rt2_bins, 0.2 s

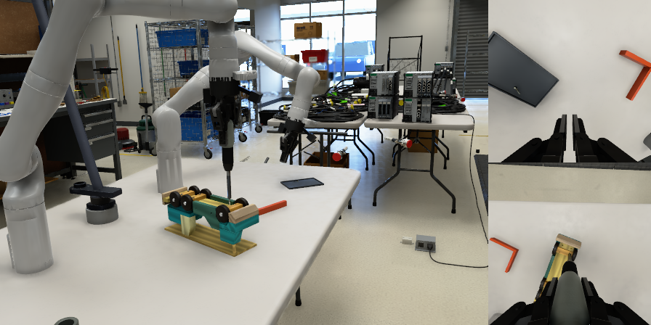R 509 -74 315, -1 0 -100, 2 -100 0, 35. L 476 491 130, -26 -23 -94, -12 -96 26, 8. Camera 990 -1062 509, -39 89 -24, 92 39 -4

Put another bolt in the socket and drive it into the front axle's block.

0 128 128 128 128 128 128 179 133 160 114 158 132 153 228
